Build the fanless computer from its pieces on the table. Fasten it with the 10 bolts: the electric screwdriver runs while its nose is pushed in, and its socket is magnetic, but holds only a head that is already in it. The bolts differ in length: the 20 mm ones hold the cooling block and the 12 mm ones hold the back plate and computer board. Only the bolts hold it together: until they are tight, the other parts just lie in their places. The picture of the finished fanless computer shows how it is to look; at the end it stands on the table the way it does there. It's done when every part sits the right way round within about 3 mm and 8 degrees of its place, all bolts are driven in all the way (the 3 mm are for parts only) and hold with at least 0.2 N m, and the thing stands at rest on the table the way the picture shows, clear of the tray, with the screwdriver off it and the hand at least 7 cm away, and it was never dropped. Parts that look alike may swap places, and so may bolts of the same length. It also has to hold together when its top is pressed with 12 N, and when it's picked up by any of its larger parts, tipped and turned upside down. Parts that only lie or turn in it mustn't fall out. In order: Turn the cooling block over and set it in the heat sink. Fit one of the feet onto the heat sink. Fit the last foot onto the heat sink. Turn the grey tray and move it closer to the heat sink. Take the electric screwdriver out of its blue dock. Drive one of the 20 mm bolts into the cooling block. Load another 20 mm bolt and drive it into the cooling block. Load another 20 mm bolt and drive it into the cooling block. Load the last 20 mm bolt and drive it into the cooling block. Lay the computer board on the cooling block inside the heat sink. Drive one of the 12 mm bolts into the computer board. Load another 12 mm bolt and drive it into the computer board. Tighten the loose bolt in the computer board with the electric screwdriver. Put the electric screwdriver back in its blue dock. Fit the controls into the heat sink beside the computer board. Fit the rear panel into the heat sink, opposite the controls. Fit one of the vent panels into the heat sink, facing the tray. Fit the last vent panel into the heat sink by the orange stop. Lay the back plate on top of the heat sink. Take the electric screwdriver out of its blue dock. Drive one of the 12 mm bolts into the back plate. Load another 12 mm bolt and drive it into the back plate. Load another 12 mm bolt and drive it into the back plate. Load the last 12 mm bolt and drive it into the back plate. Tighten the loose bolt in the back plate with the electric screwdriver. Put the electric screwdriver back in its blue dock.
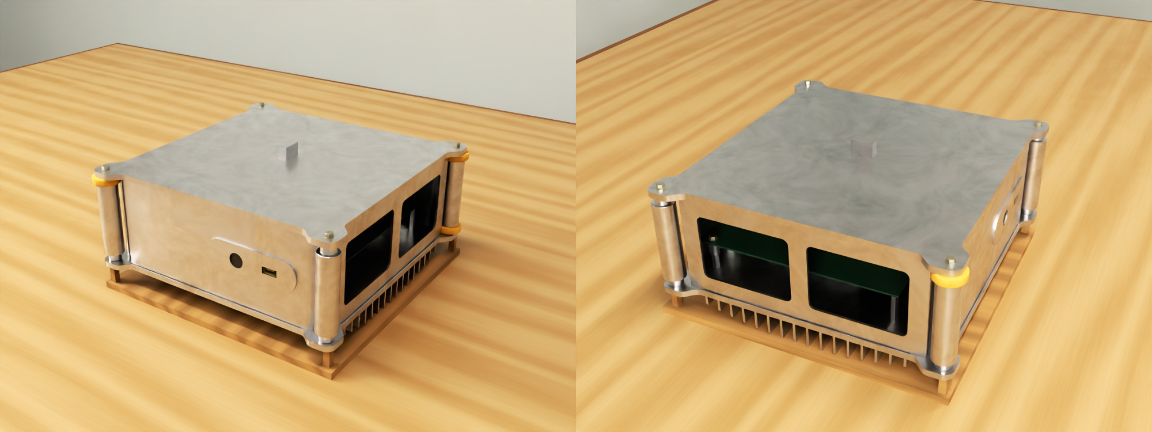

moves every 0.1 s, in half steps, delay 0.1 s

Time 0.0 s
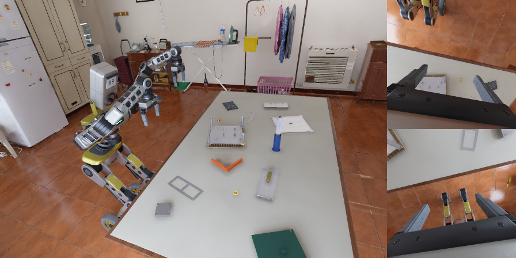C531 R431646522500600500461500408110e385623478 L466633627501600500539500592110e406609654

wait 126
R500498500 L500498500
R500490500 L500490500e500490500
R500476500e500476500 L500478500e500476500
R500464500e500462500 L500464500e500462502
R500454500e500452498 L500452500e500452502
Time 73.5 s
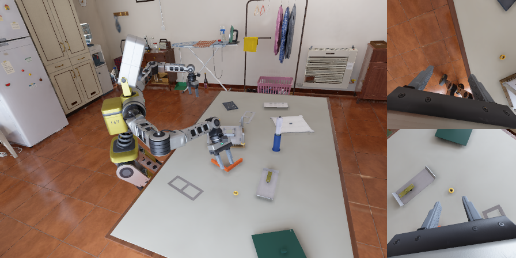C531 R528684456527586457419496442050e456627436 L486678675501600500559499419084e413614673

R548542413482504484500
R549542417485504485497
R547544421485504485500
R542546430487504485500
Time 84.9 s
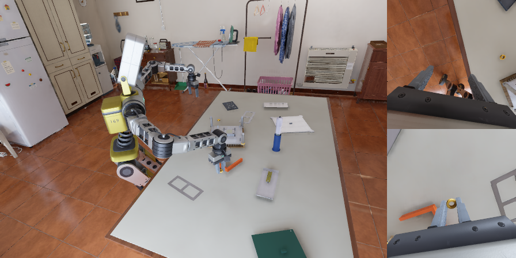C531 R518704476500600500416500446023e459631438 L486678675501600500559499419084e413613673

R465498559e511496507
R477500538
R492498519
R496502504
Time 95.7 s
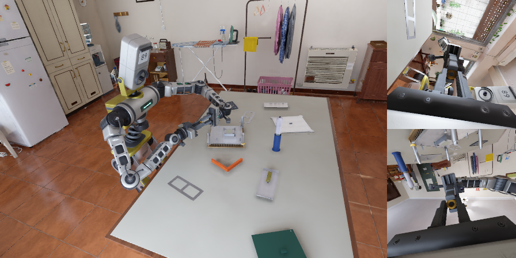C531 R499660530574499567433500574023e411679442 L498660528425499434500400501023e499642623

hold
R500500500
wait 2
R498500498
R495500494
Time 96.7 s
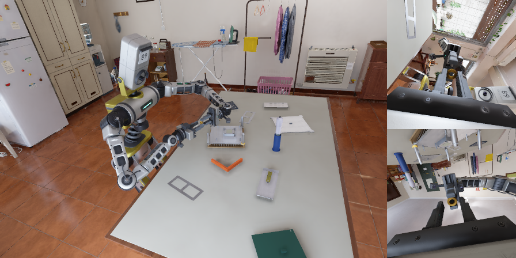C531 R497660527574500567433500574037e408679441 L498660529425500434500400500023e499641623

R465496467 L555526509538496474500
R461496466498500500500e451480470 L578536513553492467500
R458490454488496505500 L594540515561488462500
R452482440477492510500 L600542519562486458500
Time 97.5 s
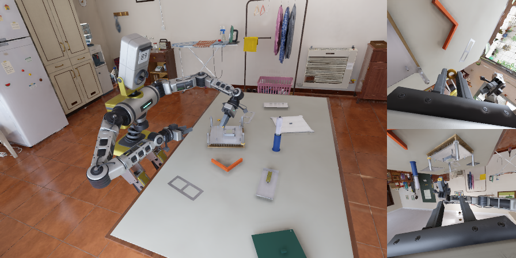C531 R481654507568524570427511567037e392650421 L530673535451572451466432435023e504624611

R473468442454476518500 L582532518545482464500e504464451
R466466435448470523500 L592532522548480459500
R465472427444468523500 L593530524548478455500
R465484423440468524500 L582528520542480458500
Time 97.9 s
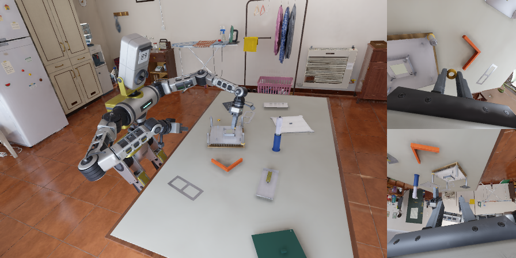C531 R475647494549557566414521547037e390636418 L548680539479594475462468413023e505617601

R467498421438468524500 L562518514531486469500
R470510418436470524500 L539512508518492480500
R470524416436472524500 L518506504507496489500
R468530417438472524500e531472505
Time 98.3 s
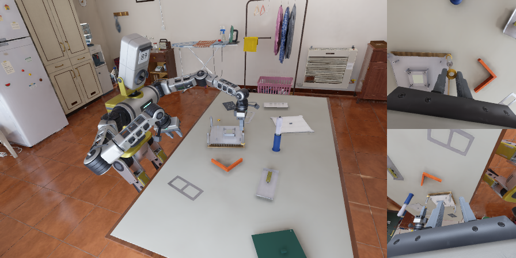C531 R468647477524588541403519515037e399630418 L560684542501600493468494406023e505615591

R470530420442472523500
R477526430450476523500e521476506
R483522449466482519500e513476505
R489510469479490512500
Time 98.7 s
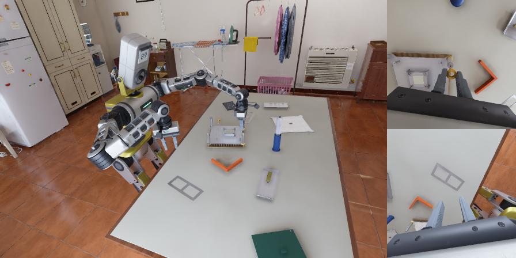C531 R462653461504600507400504491037e404624419 L560684542502600494468494406023e505614591

R495504486488496505500 L500496498500500500500
hold
hold
hold
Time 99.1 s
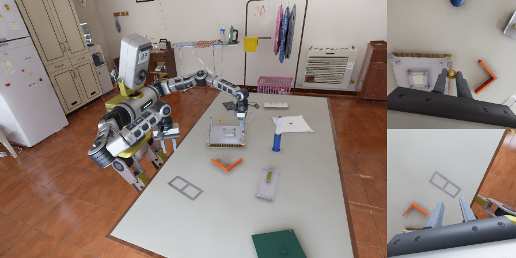C531 R461654458500600500401500488037e405622420 L560684542501600494468494406023e505615591

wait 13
L502506502
L506522501
L508534501
L506536501
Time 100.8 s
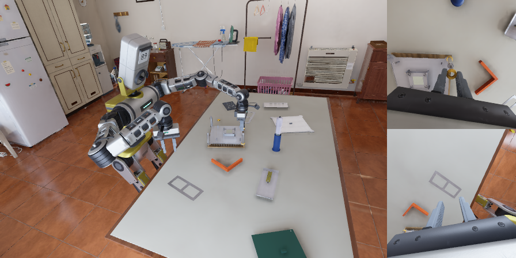C531 R461654459500600500401500488037e405622420 L560686542501600494468494406023e505616591

L502528502
L500518500
L500508500
hold
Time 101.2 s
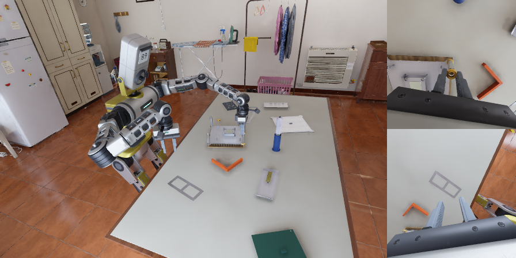C531 R461654459500600500401500488037e405622420 L561692542501600494468494406023e506620590

L500504500
hold
L500504500
L500504500
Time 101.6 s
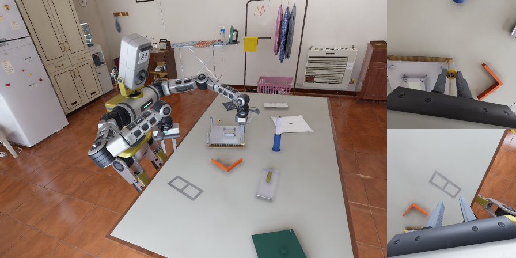C531 R461654458500600500401500488037e405622420 L561693542502600493468494406023e506620589

hold
L502502500
L500502500
L498502500
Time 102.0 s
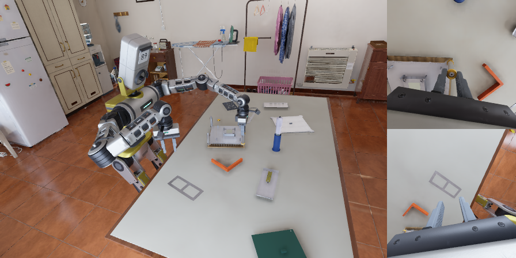C531 R461654459500600500401500488037e405622420 L561693542501600494468494406023e506620589

hold
hold
L500502500
hold
hold
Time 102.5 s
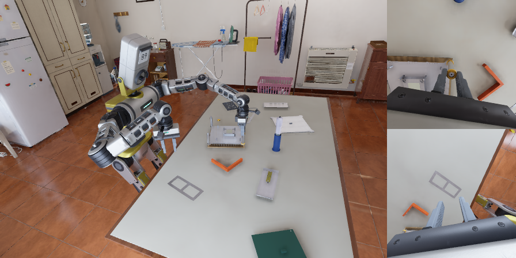C531 R461654458500600500401500488037e405622420 L561693542502600493468494406023e506620589

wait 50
L500504500
hold
L500506500500500500514
hold
hold
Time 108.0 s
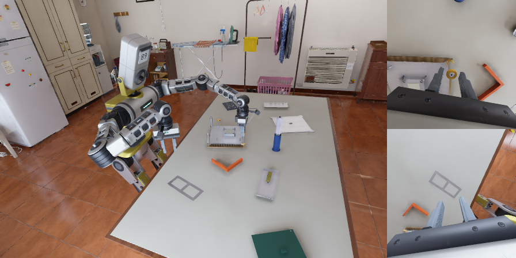C531 R461654459500600500401500488037e405622420 L561694542501600494468494406037e506621589

L500498500
L500496502
L500492502
L502486500
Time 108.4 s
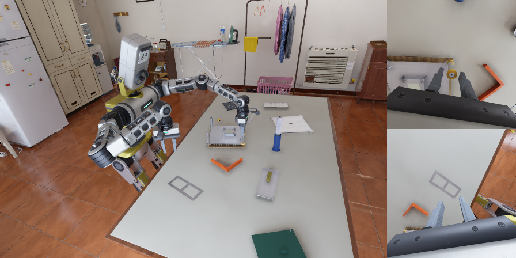C531 R461654458500600500401500488037e405622420 L561694542502600494468494406037e506621589

L502478500
L500472500
L490460505
L479450508
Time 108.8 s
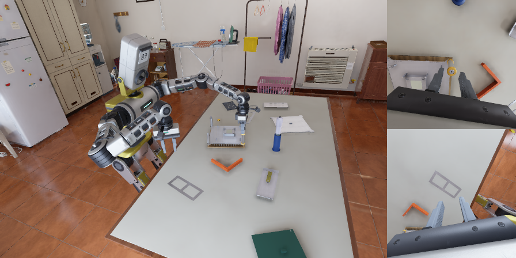C531 R461654458500600500401500488037e405622420 L561689543502600494468494406037e505619590

L463460513
L452480519
L457494518
L471498513e495494531
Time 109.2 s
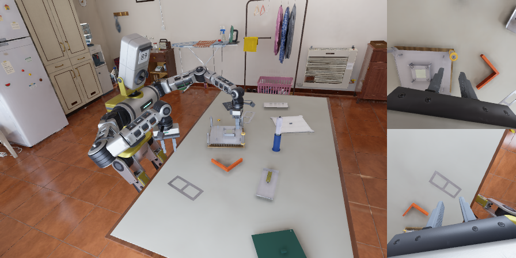C531 R461654459500600500401500488037e405622420 L553682546502600494468495406037e504611599

Re498494500 L484500505
hold
hold
hold
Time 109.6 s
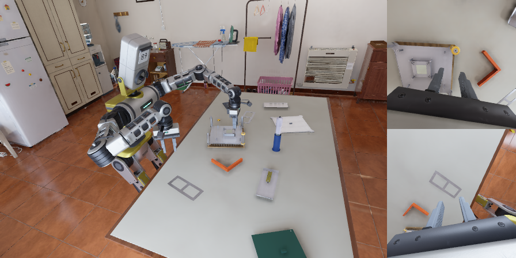C531 R461654459500600500401500488037e404621420 L550681547502600494468494406037e503609603

hold
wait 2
B498500500
B490500500
B479500500
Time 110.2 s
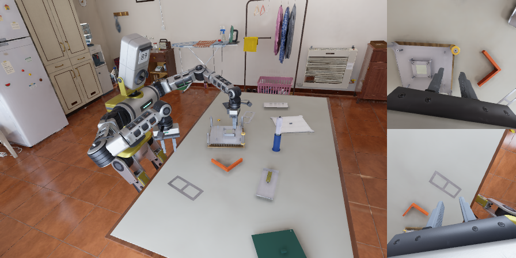C531 R461654459500600500401500488037e404622420 L550682547501600494468494406037e503609603

B466500500
B456500500
B447500500
B441500500
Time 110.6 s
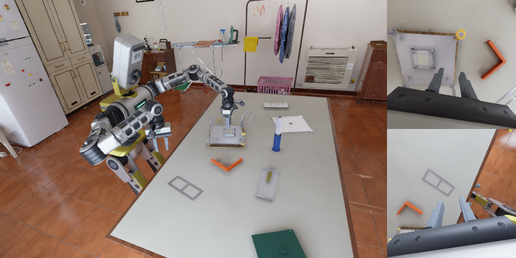C531 R449654464500600500401500488037e392622425 L538682552501600494468494406037e491609608

B437500500
B435500500
B435500500
B438500500
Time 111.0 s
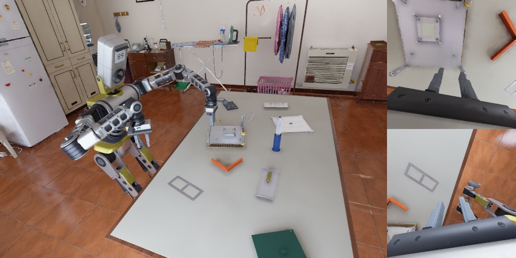C531 R424654474500600500401500488037e367622435 L513682563502600494468494406037e466609619

B443500501
B450500501
B459500500
B469500500
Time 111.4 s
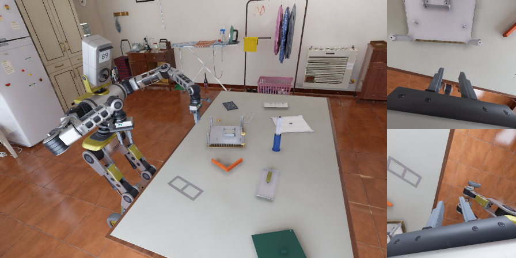C531 R401654484500600500401500488037e345622445 L490681573502600494468494405037e443609629

B480500500
hold
R504502502 L502502502 B504500506
R513502507500496500500 L503502516500496502500 B515500518
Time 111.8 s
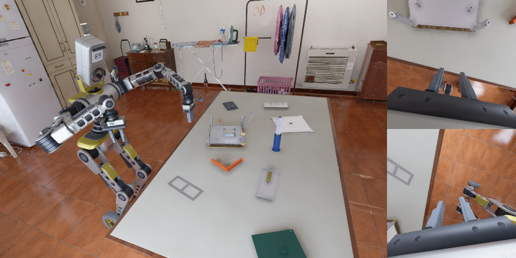C531 R392654488500600500401500488037e336622449 L481681577502600493468494405037e434609633

R526502516500492500500 L502502538500492502500 B524501532
R532500523500490502500 L499502552500490500500 B533501543
R532500525500490502500 L497502555500490500500 B540502554
R528500523500490500500 L494500549500490500500 B547503563
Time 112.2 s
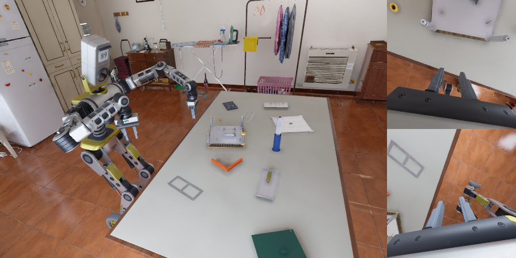C531 R412654494500600500403500475037e361621448 L489681593502600494481495402037e437609644

R524500524500490500500 L490502545500490502500 B552503569
R518500520500492500500 L489502537500492502500 B556503573
R511502513500494500500 L490500525 B557504576
R507500511 L492500517500498500500 B557505577
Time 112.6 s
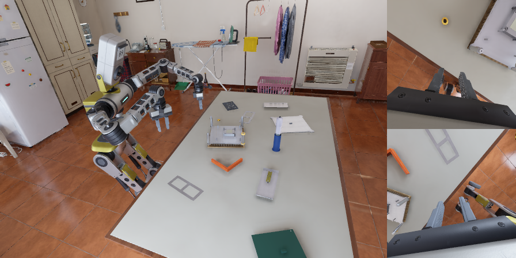C531 R452654511499600500414499450037e413621455 L500682627503600495508494400037e437609664

L495502511500498500500 B555504574
R500498502 L500500500 B552503569
R495500490502502498500 L507498487500502500500 B547503562
R493500485502504498500 L514498481500506500500 B540503554
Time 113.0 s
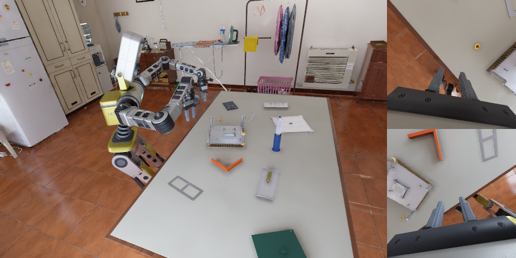C531 R488654534499600500428499431037e462621471 L506682658505600496531494405037e437609681

R490500479500506500500 L520500476500508500500 B532502544
R489498471500508500500 L525498468502508500500 B523500532
R489498463500510500500 L530498459502510500500 B514500519
R488500459500512500500 L536498454500510500500
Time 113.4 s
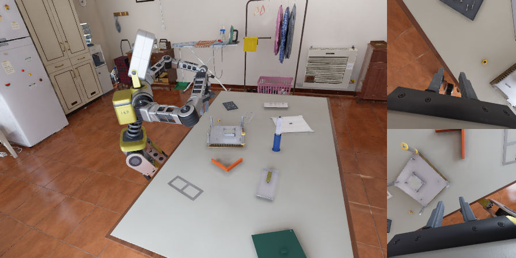C531 R504654547500600500435500424037e486621481 L511682672505600496539494408037e440609686

R487500463500512500500 L534498459500510500500
R489500471500508500500 L525500468500508500500
R494500482500504500500 L514500481
R499500492 L507502493500502498500
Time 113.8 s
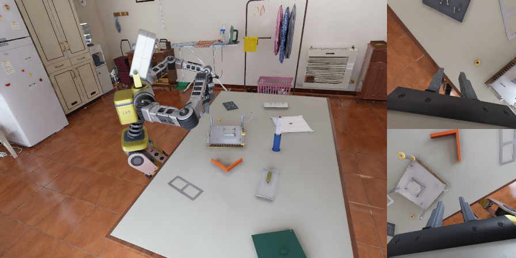C531 R504654541500600500430500429037e484622475 L519681665504600496533495406037e448610681

hold
hold
hold
R500500502
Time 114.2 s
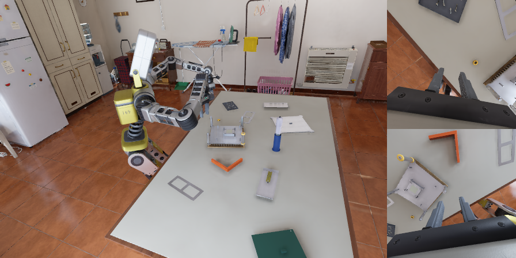C531 R504654540500600500429500429037e483622474 L520682664505600496533494406037e448610680

hold
R500500500
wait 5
L502502498502506498500
L506504495504520496500
